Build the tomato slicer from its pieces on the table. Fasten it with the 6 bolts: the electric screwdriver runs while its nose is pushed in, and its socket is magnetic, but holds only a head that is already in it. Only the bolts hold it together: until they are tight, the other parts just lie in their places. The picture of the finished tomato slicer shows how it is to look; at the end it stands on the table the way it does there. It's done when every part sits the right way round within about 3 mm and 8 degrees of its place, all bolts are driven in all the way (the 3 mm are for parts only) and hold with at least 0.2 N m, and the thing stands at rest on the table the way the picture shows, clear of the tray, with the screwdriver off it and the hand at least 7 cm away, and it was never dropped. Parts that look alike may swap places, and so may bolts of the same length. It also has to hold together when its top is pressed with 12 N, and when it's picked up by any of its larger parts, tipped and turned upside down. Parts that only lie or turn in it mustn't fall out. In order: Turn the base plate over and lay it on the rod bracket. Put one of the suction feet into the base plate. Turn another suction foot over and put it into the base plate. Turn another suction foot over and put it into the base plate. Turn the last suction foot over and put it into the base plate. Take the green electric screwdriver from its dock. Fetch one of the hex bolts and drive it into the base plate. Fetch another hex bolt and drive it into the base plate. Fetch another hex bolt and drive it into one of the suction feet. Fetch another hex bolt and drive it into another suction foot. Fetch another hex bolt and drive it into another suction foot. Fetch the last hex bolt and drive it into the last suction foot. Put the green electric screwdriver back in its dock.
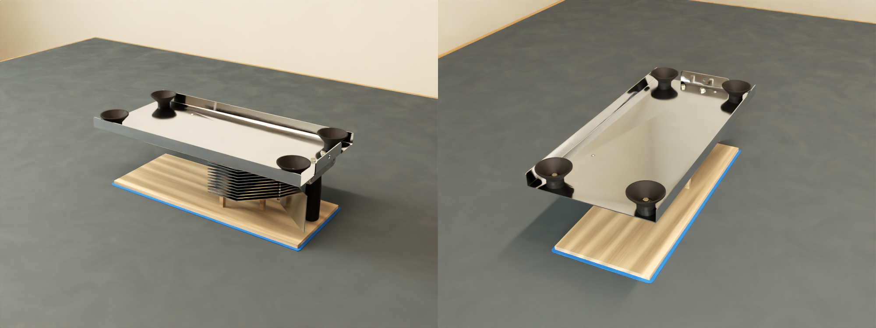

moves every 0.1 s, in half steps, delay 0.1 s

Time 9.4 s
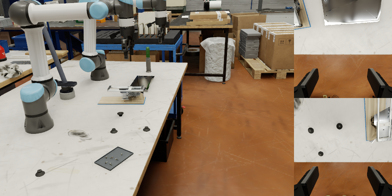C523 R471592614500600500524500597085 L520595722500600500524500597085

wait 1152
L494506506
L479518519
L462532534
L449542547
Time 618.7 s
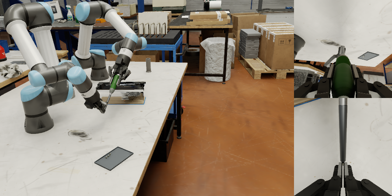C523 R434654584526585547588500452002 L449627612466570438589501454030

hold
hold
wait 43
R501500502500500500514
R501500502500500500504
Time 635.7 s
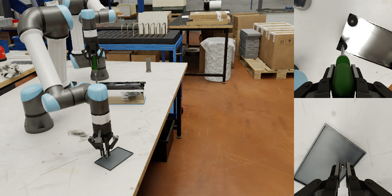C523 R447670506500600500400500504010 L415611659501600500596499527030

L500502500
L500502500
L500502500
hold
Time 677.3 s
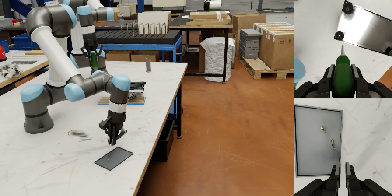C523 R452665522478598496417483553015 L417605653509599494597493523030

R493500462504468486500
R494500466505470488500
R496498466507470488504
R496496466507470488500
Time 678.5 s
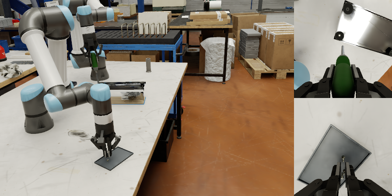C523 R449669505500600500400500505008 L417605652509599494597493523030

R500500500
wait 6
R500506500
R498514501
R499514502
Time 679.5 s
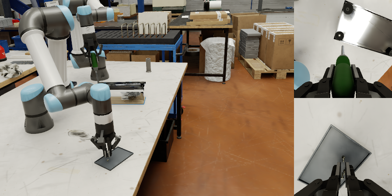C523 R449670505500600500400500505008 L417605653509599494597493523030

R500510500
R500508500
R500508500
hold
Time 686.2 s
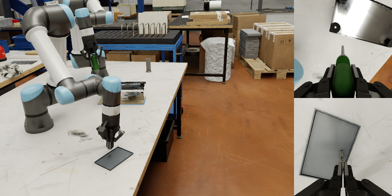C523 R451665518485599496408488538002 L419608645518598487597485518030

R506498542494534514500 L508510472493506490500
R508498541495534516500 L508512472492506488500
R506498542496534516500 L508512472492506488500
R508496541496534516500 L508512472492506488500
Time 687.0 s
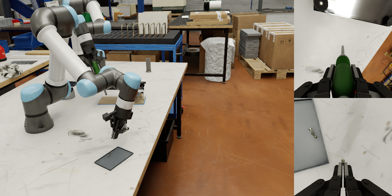C523 R454664536463593501444477580002 L423613633531591475595471512030

R506496542496534516500 L508508472492506488500
R507496544495536516500 L508508472492506488500
R507498544495536516500 L508510472492506488500
R505498544496534514500 L508510472492506488500
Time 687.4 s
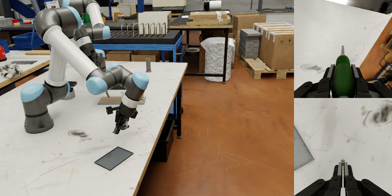C523 R456663546453588508470475592002 L425616627538587468592463510030

R506496546496534514500 L508510472492506488500
R508496546496534516500 L508510472490506488500
R507498544496534516500 L508510472491506490500
R508498541496536514500 L506512473493506490500
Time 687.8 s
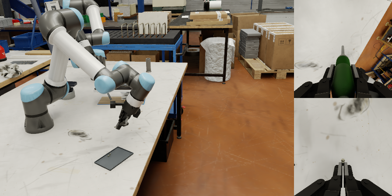C523 R457662555448584516494477597002 L427618621543582462590457508030

R509498543496536514500 L506510473492506488500
R509498543495534516500 L507512475492506488500
R509498543495534516500 L509512476493506490500
R509496543496536514500 L509512476495504491500
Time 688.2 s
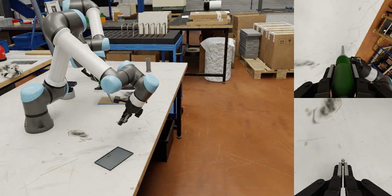C523 R459662565444578528525484595002 L429621615548576455586449506030

R508496546496536514500 L510510478496504493500
R507496544496534514500 L510510478494504494500
R507498544496534516500 L509510481494504494500
R508496541496534516500 L508512485496502495500
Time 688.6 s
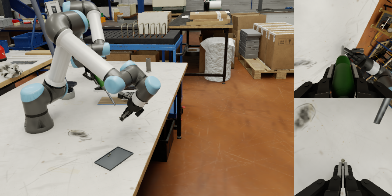C523 R461661575444573540551492586002 L431623610550572452584445506030

R508496539496532514500 L507510488497502497500
R506494540495530512500 L507512489
R496488535496520507500 L508508491
R490478528499512504500 L510506493499500498500
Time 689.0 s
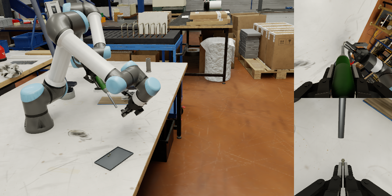C523 R461660584447570548567500574002 L432626608551570450583444506030

R490482516 L507504496
R495494506
hold
hold
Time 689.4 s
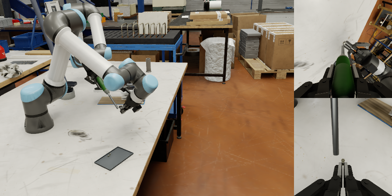C523 R460657586448569550569500572002 L433627607551570450582444506030

L500500500
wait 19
R495498497501500502500
R489496493503500503500
R487494491505500503500
R488494493505500503500
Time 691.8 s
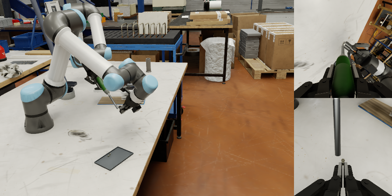C523 R459657585447568551569500572002 L433627607551570450582444506030

R493496498
R496494501
hold
R498496501
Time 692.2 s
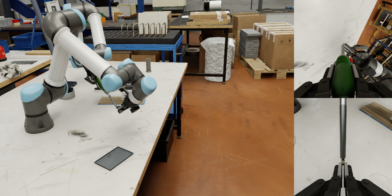C523 R457655585446566552569499572002 L433627607551570450582444506030

R499498502
R497498503
R497500503
R497502505501500502500
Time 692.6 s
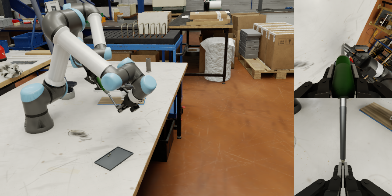C523 R457655585446567552569499572002 L433626607551570450582444506030

hold
R497502503500500500500
R498498501493500492500
R498496501485500486500
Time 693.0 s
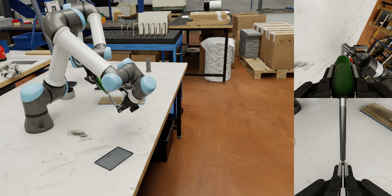C523 R457656586446566552569500572002 L433626607551570451583444506030

R498494501480500481500
R498494501482500481500
R500492500484500482500
R500494500485500486500 L501500498496496501500
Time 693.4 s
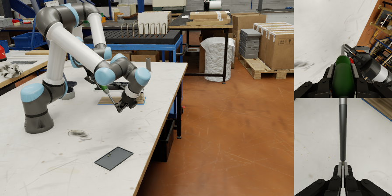C523 R456655585457580541569500572002 L433626607551570451583444506030

R498496501491500490500 L502500499479472519500
L502502499457442538500
L501502498446428550500
L501500498446426550500
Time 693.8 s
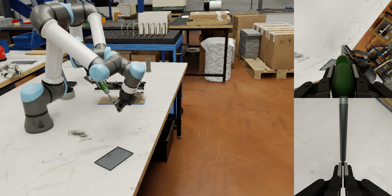C523 R456654585462585537569500572002 L433626607551570450585466540030

R501498502 L499498498447426552500
L499500498448428549500
L500502500464454534500
L500502500485484513500
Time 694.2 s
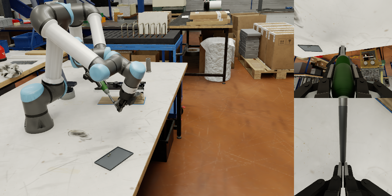C523 R456654585461585537569500573002 L433626607552570452554516583030

R498498501
hold
L499500498
hold
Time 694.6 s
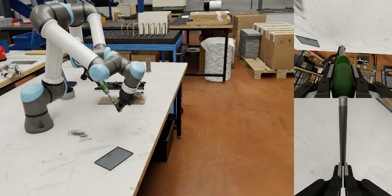C523 R456654585462585537569500572002 L433626607552570452551520584030

hold
hold
hold
hold
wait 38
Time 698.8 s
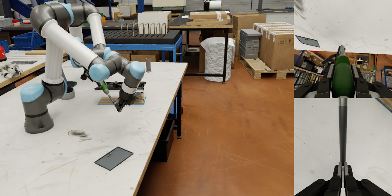C523 R456654585462585537569500572002 L433626607552570452551520584030

R501500502500500500514
R501500502500500500504
hold
R501500498
R503502497
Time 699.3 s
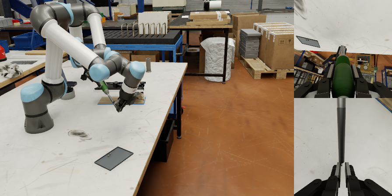C523 R456654586462585537569500573010 L433627607552570451551520583030

R512504484500498500500 L495486512502502499500
R525506465501492498500 L492468528504504501500
R520506454503482495500 L508460539510512505500
R505508455503472491500 L537466545517518509500
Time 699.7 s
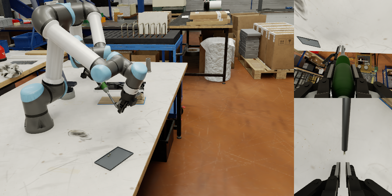C523 R459655582461585536567499574010 L432624610551571451553519583030

R495506457503466489500 L554474548524524509500
R492504459503462491500 L559476549524526509500
R492504459503462491500 L559474549524526511500
R494506458503464489500 L559472549526524511500
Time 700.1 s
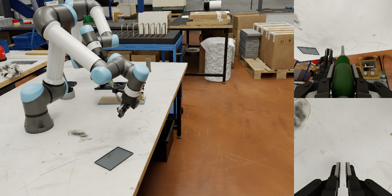C523 R459656571459587528544492590010 L444617621536582456567510574030

R494504458503464489500 L559472549526524509500
R494504458503462491500 L561474548524524509500
R494506460503464491500 L560476546524524509500
R494506458503464489500 L563476548524526509500
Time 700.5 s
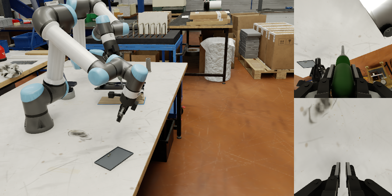C523 R457657562460589520517486598010 L456612632522592467579503561030

R492504459503464489500 L561474548524526509500
R490504461503464491500 L557476550524524509500
R492504461503464491500 L557476550526524509500
R494502460503462489500 L561478548526524509500
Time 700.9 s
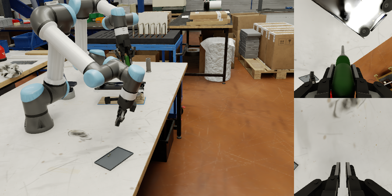C523 R456658554462592513492483598010 L468607641512597479588500547030

R494504458503462489500 L557482543524524509500
R494506458503464489500 L552488541521522508500
R494506458505464490500 L536506529516514505500
R494506458505464488500 L519522515509508503500
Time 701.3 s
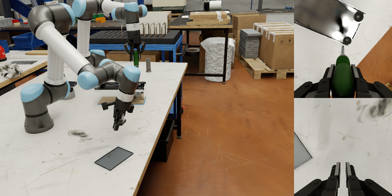C523 R454659544468595505461481590010 L481604652502600496596499529030

R494506460503464489500 L508524506
R492504461503464489500
R494504460503464489500
R494506460503464489500
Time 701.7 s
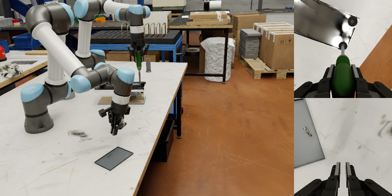C523 R453660535475597501436483575010 L482607653501600499596500527030

R494506460503464491500
R494506460503464491500
R494508460503464489500
R494506460503464489500
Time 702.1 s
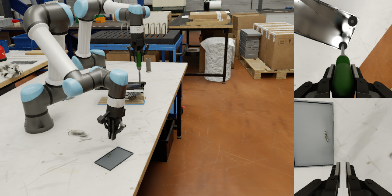C523 R452662527481598498419486557010 L482607653501600499596500527030

R494504458503464489500
R494506460505464488500
R495506462505464488500
R493504462503464491500
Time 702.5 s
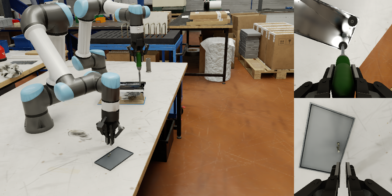C523 R450663517492600498405493529010 L482607653501600499596500527030

R493506462503464491500
R493508464503468491500
R496518472501478491500
R495530485501488496500
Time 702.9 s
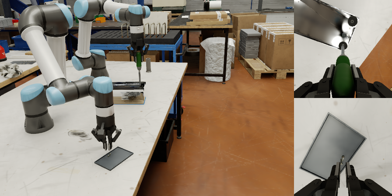C523 R449665509499600500400499504010 L482607653501600499596500527030

R496528493501494498500
R499512498
hold
R500500500
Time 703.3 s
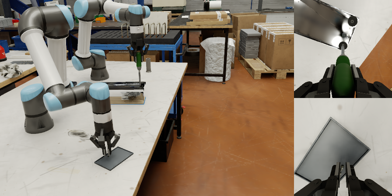C523 R448669508501600500400501500010 L482607653501600499596500527030

hold
hold
hold
hold
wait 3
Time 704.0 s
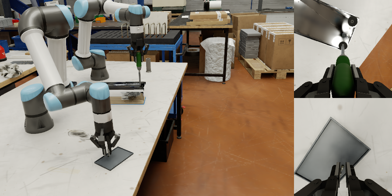C523 R448669508501600500400501500010 L482607653501600499596500527030

hold
hold
hold
hold
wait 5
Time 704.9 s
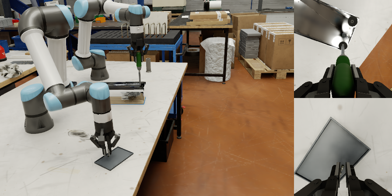C523 R448669508501600500400501500010 L482607653501600499596500527030

hold
hold
hold
hold
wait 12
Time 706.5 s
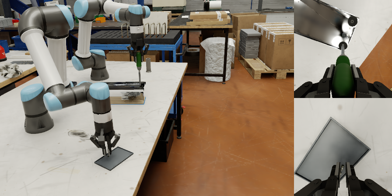C523 R448669508501600500400501500010 L482607653501600499596500527030

hold
hold
hold
hold
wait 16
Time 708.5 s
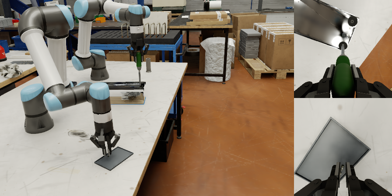C523 R448669508501600500400501500010 L482607653501600499596500527030

L501504498
L501510498
L499514498
L500512500
L500510500
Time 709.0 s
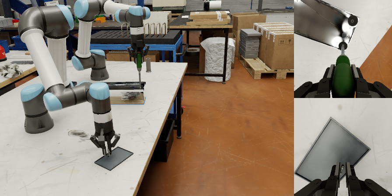C523 R448669508501600500400501500010 L482610653501600499596500527030

L500508500
L500506500
L500504500
L500502500
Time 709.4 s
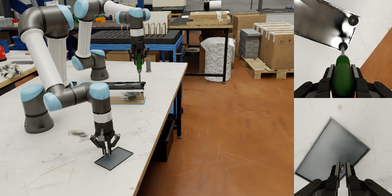C523 R448669508501600500400501500010 L482611653501600499596500527030

L500502500
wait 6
L502502501
hold
L504502501
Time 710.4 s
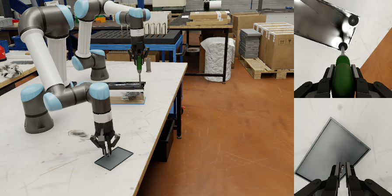C523 R448669508501600500400501500010 L483612653500600499596500527030

hold
L504502499
L502502499501500498500
L500502500
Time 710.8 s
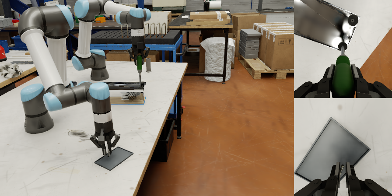C523 R448669508501600500400501500010 L483612653500600499596500527030

L496502501
L496504499
hold
hold
